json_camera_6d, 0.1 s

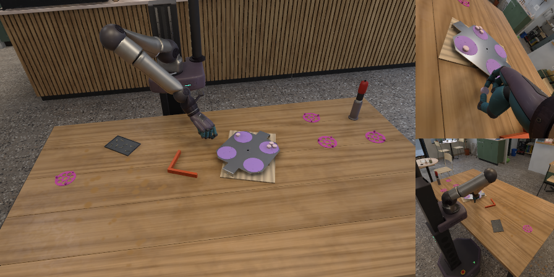R -3 -3 1339, 4 78 63, 81 34 -47, 7, tips 18 31 107, 18 62 107, 6 44 65, -10 42 58, -22 41 53. Base. Camera 877, -4 -78 -62
{"arm": {"position": [-0.003, -0.003, 1.339], "rotation": [0.580, -0.530, 0.619, 0.813, 0.338, -0.474], "gripper": 0.007, "thumb": [0.018, 0.031, 0.107], "index": [0.018, 0.062, 0.107], "middle": [0.006, 0.044, 0.065], "ring": [-0.010, 0.042, 0.058], "little": [-0.022, 0.041, 0.053]}, "base": [0.000, 0.000, 0.000]}

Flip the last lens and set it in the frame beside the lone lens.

{"arm": {"position": [0.068, -0.010, 1.339], "rotation": [0.454, -0.573, 0.682, 0.890, 0.250, -0.382], "gripper": 0.004, "thumb": [0.018, 0.032, 0.106], "index": [0.019, 0.058, 0.106], "middle": [0.006, 0.044, 0.065], "ring": [-0.010, 0.041, 0.059], "little": [-0.021, 0.041, 0.054]}, "base": [0.000, 0.000, 0.000]}
